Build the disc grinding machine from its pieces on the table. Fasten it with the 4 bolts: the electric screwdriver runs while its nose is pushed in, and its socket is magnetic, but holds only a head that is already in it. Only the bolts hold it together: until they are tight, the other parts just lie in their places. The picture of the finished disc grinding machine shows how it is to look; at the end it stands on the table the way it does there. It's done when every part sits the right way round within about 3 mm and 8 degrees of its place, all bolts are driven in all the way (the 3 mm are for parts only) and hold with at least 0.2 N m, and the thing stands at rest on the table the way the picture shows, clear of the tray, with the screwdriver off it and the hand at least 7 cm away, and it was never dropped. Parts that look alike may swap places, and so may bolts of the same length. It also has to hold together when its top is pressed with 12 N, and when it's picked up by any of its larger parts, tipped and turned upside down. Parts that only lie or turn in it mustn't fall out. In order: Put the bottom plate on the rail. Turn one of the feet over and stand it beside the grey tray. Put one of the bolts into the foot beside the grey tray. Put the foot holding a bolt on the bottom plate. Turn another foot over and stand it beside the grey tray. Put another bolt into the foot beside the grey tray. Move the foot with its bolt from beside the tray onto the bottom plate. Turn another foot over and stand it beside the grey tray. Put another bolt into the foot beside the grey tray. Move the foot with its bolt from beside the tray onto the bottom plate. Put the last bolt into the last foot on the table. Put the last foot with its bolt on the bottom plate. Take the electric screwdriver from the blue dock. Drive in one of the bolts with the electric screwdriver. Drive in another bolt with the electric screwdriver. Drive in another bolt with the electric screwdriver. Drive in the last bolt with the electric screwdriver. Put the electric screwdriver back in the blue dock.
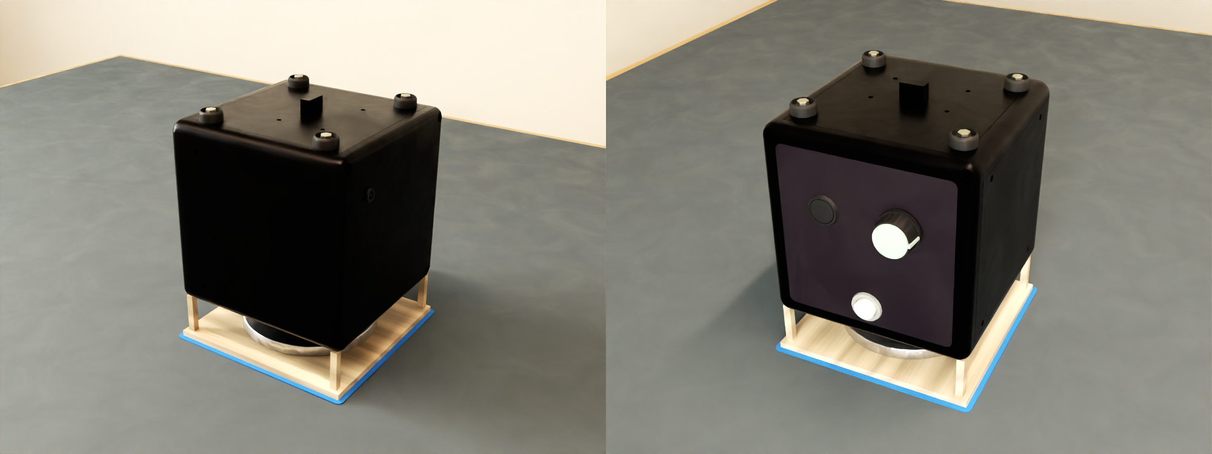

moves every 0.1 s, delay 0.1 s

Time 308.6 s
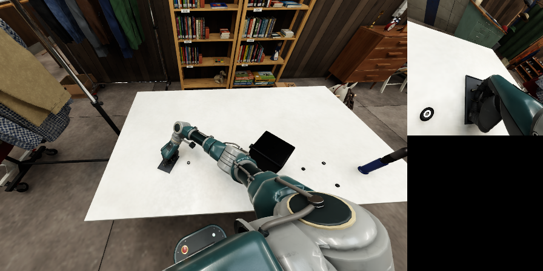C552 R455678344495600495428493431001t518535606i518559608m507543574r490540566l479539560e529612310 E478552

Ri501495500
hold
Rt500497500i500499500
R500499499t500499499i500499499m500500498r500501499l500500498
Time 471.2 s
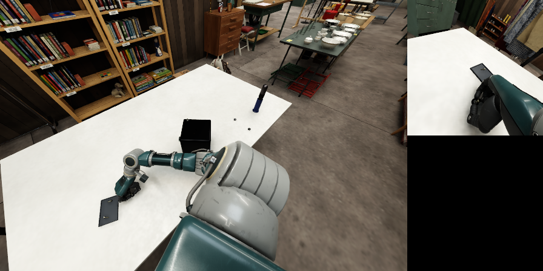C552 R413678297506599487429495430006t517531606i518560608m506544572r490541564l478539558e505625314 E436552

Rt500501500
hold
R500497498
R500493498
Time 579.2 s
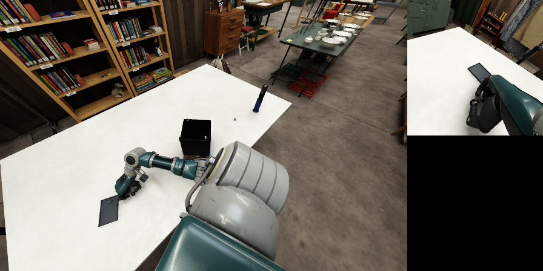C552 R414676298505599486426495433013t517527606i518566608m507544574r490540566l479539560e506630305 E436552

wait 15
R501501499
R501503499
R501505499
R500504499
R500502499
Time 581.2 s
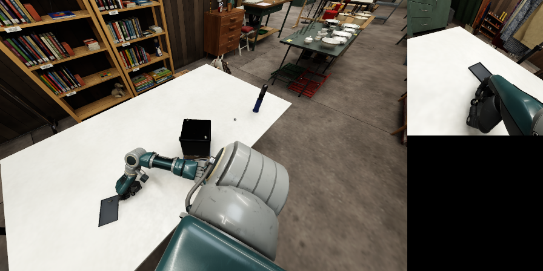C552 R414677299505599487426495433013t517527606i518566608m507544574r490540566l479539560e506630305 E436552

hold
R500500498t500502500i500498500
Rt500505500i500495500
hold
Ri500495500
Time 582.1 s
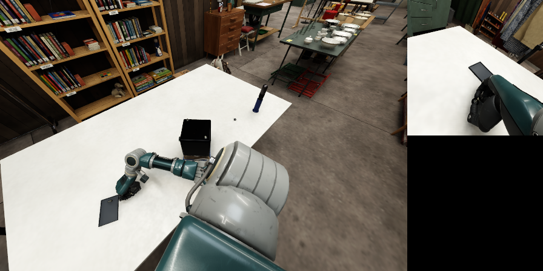C552 R413678298505599487426495433005t517532607i518560608m507544574r490540566l479539560e506630305 E436552

Rt500499499i500500499
Rt500502500i500498500m500500498r500500498
Rm500500498l500500499
hold
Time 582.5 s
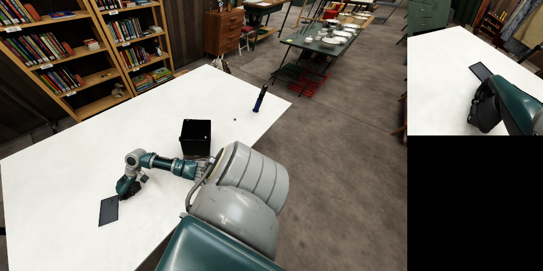C552 R414678298505599487426495433007t517530606i518560607m507544572r490540564l479539558e506630305 E436552

hold
hold
hold
R501497499
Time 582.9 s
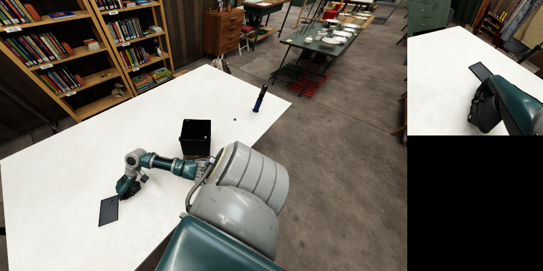C552 R414678298505599487426495433005t517531606i518560608m507544571r490540563l479539557e506630305 E436552

R501493499
R500491499
R500490499
R500492499
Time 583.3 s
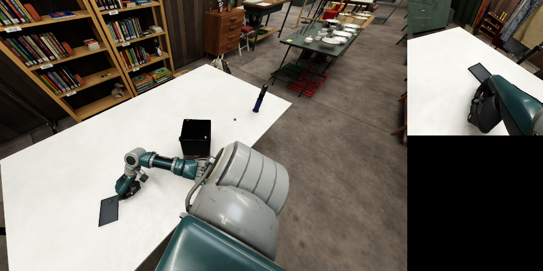C552 R414676298505599487426495433005t517531606i518560608m507544571r490540563l479539557e506630305 E436552

R501495499
hold
R501499499
hold
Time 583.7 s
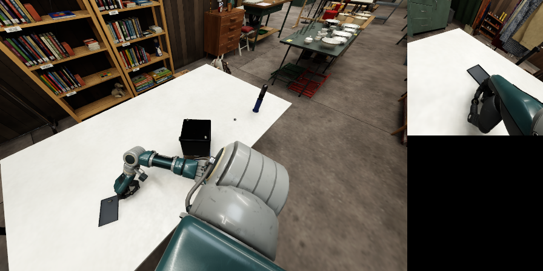C552 R414674298505599487426495433005t517531606i518560608m507544571r490540563l479539557e506629306 E436552

hold
hold
hold
hold
hold
hold
hold
R500499499
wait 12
R503495502500501500500
R507488505500502500500
R511483508500504500500
R514481509500504500500
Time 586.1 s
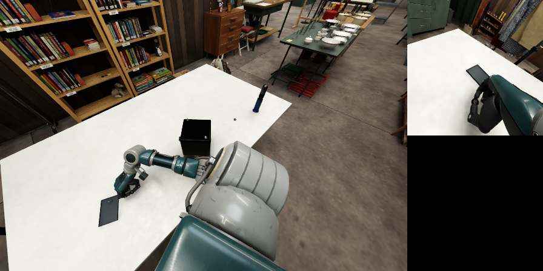C552 R415672300505599486425495434005t517531606i518560608m507544571r490540563l479539557e508629306 E436552

R514481510500504500500
R514481511500504500500
R514481511500504500500
R515481511500504499500
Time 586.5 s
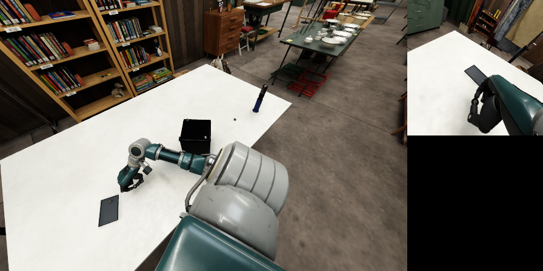C552 R420664304504599486421495439005t517531606i518560608m507544571r490540563l479539557e514628309 E436552

R515481510500504499500e512498504
R514481510500505500500
R515482510500504500500
R515482511500504500500
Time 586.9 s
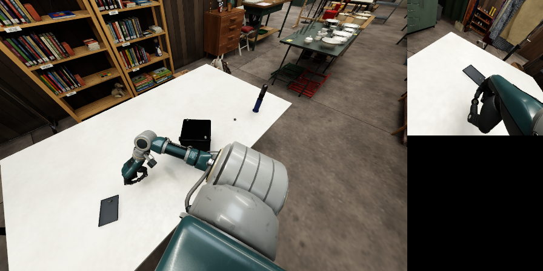C552 R427656309503599486417495445005t517531606i518560608m507544571r490540563l479539557e520627311 E436552

R515482511500504500500
R514481510500504500500
R514481510500504500500
R514482510500504499500
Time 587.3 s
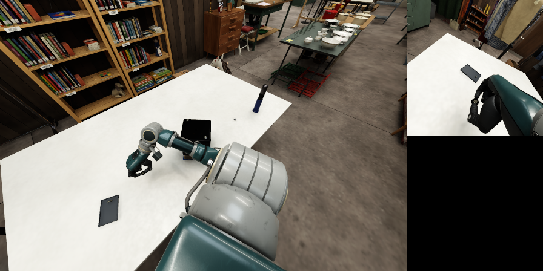C552 R433648314502599486414494450005t517531606i518560608m507544571r490540563l479539557e525625314 E436552

R514482511500504499500
R515482511500505500500
R516483511500505500500
R516483511500504500500
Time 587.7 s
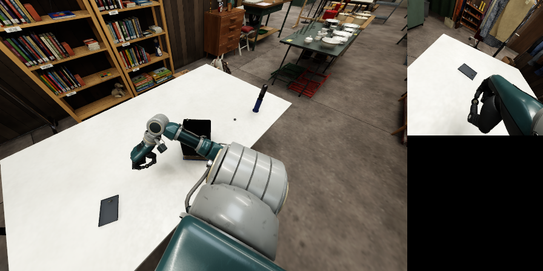C552 R438641319502599486411495455005t517531606i518560608m507544571r490540563l479539557e530623316 E436552

R516484511500504500500
R516484511500504500500e510496502
R516484512500504499500
R516485512500505499500
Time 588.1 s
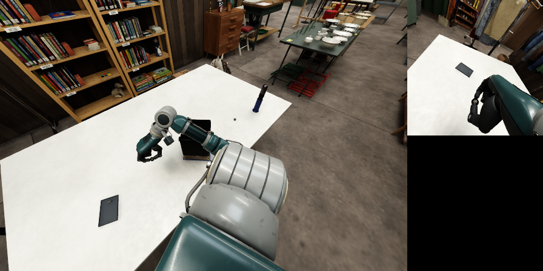C552 R445634324500599485408494461005t517531606i518560608m507544571r490540563l479539557e535621318 E436552

R516485512500505500500
R517486512500504500500
R518487513500504500500
R519489513500505500500
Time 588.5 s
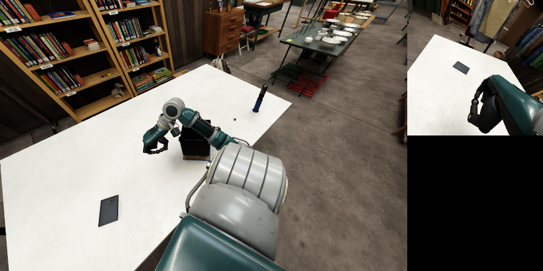C552 R451628329499599485406494467005t517531606i518560608m507544571r490540563l479539557e540619319 E436552

R519491514500505500500
R519493514500504499500
R519496515500504499500
R520498515500504500500
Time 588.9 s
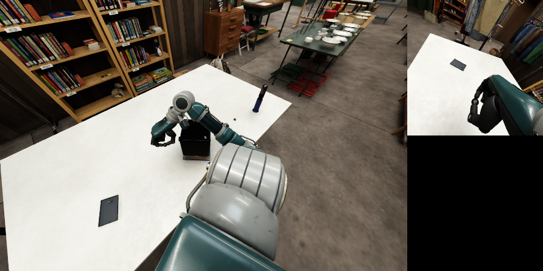C552 R460624336498599485404495474005t517531606i518560608m507544571r490540563l479539557e545617319 E436552

R521499515500505500500
R520499515501505500500e509500494
R520499515501504500500
R520499515500504499500
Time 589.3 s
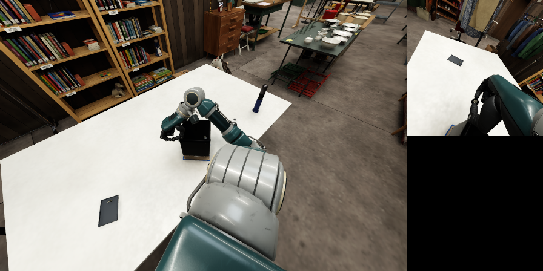C552 R468623343497599485402494481005t517531606i518560608m507544571r490540563l479539557e550616316 E436552

R520501515500504499500
R518504514500505500500
R513508509500504500500
R506509504500503500500
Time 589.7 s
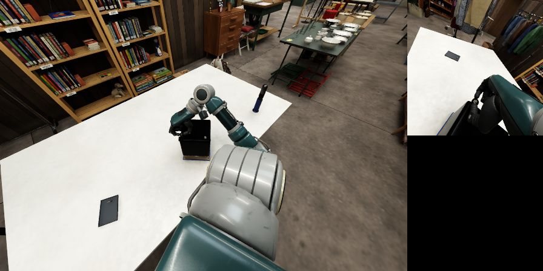C552 R476623349497599485401495486005t517531606i518560608m507544571r490540563l479539557e553616314 E436552

R501507500
hold
R500501499501500499500
R500500499
